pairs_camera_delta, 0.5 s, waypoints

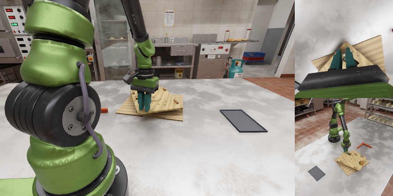R -11 36 544, -1 92 38, -90 -17 39, 16. Camera 314, -1 -90 -43

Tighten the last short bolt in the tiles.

position x=+3 y=+0 z=+0 rotation rx=-0.2 ry=-19.2 rz=-9.0 grip=-3
